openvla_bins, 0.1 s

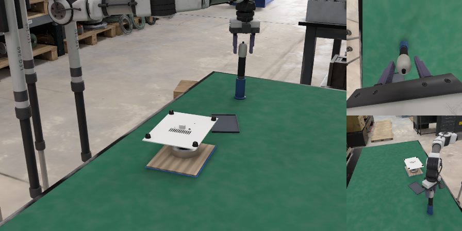R 276 -258 1743, 1 92 40, 100 -2 4, 52. Base. Camera 670, -1 -92 -40

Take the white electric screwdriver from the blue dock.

128 130 129 128 128 128 121 128 128 128
